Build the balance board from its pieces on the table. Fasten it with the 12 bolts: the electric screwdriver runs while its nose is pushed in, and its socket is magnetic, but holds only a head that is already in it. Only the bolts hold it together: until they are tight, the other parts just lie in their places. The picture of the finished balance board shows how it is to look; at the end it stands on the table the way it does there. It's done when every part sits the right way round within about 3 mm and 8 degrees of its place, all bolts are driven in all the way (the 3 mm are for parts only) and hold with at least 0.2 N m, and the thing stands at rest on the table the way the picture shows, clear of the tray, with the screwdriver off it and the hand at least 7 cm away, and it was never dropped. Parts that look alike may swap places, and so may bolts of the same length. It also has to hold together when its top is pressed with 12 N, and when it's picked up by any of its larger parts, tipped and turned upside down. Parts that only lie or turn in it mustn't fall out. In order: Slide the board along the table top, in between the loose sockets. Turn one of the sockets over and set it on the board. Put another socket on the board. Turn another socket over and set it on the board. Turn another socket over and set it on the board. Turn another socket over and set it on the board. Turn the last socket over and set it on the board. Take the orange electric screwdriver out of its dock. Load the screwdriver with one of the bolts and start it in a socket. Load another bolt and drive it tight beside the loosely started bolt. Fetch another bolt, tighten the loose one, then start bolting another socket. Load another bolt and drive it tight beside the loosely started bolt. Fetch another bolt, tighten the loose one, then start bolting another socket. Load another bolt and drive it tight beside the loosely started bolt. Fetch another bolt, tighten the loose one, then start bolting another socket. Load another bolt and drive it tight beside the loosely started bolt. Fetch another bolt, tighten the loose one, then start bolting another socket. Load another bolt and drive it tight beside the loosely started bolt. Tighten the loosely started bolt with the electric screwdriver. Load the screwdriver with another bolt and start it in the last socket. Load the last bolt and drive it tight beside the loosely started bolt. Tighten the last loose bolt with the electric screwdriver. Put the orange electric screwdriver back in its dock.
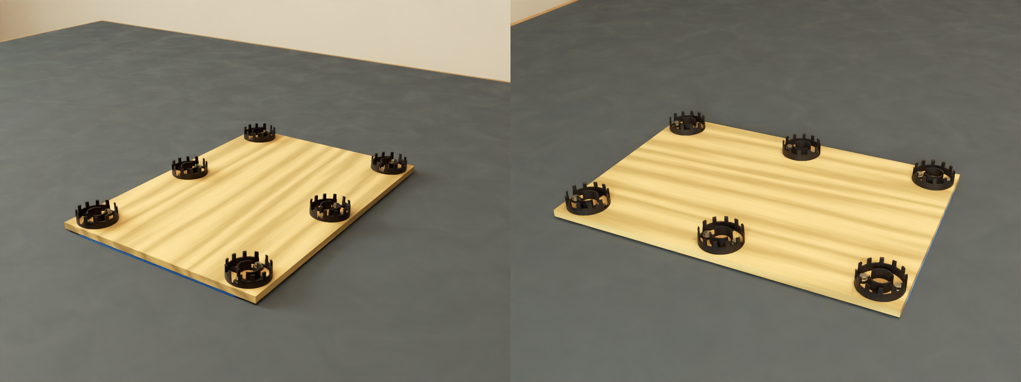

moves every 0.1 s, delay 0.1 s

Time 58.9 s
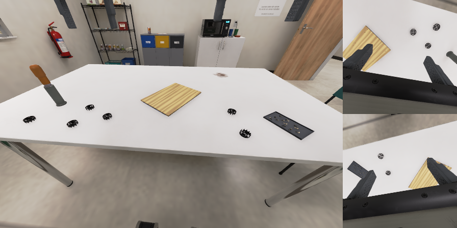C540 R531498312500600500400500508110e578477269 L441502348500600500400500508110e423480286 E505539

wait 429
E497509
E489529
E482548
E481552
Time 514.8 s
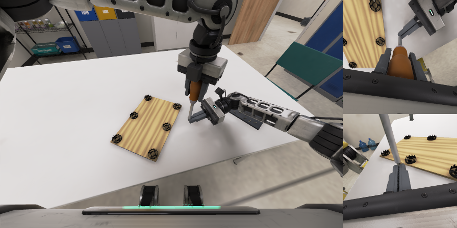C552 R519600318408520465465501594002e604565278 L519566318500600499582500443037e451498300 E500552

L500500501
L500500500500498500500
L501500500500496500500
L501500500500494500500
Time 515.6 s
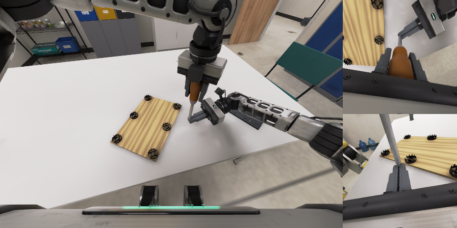C552 R519600318408520465465501594002e604565278 L520566318500600499588500453037e452498300 E500552

L500500499500494500500
L501500499500493500500
L501500500500493500500
L500501501500493500500
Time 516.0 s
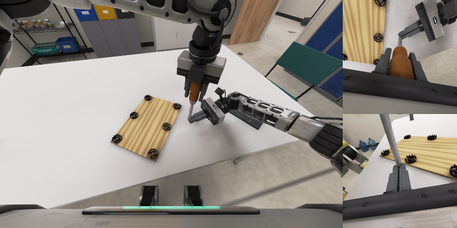C552 R520600318408520465465501594002e604565278 L520566318500600499593500462037e451497299 E500552

L499501501500494500500
L499501500500499500500
L500500499500504500500
L500500499500504500500
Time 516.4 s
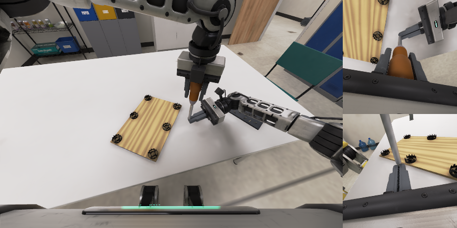C552 R519600318408520465465501594002e604565278 L519566318500600499595500468037e451497299 E500552

hold
L500501500
hold
hold
R500499500500500501500
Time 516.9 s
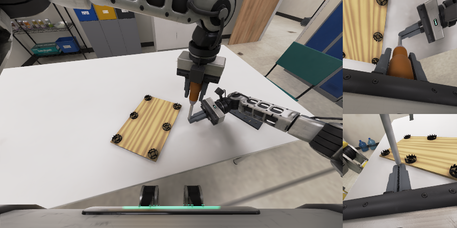C552 R520600318408520465465501594002e604565278 L519566318500600499594500465037e451497299 E500552

hold
hold
hold
L500499500500495500500
L500498500500489500500
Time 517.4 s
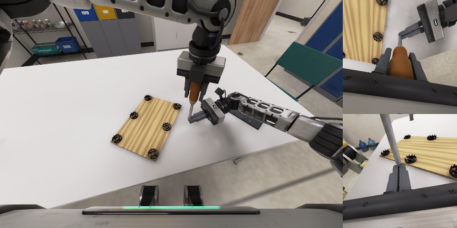C552 R520600318408520465465500594002e604565278 L519566318500600499594500465037e451497299 E500552

L501499499500487500500e502493497
L501500499500489500500
hold
L500500501501501500500
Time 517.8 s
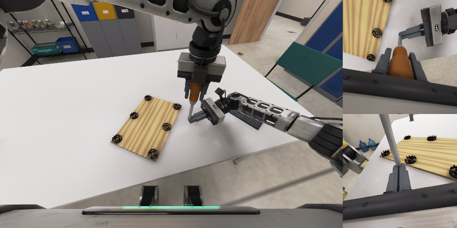C552 R520600318408519465465500594002e604565278 L520567318500600499598500482037e452496298 E500552

L500500501501505500500
L499500501500506500500
L499500500500507499500
L499500499501507500500
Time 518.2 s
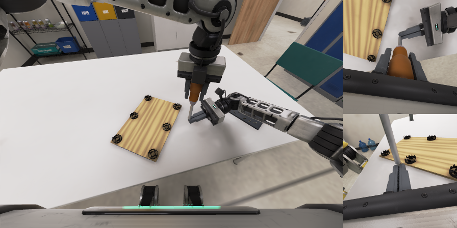C552 R520600318408519466465500594002e604565278 L520567318500600499597500477037e452496299 E500552

L500500500501507500500
L501500501500507500500
L500500501500506500500
L500499501501506500500
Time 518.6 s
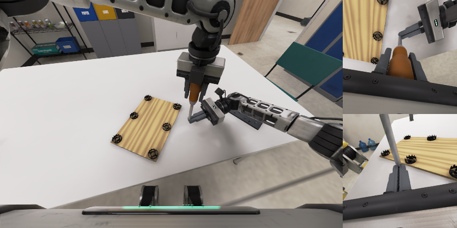C552 R519600318408519465465500594002e604565278 L519567318500600499594499467037e452497299 E500552

L500499500501507500500
L500499500501507500500
L500499500501507500500
L500499500500507500500
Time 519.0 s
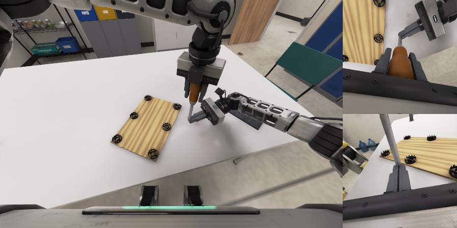C552 R520600318408519466465500594001e604565278 L519567318500600499590500457037e451497299 E500552

L500499500500507500500
L500499500501506500500
L500499500501502500500
L500499501500497500500
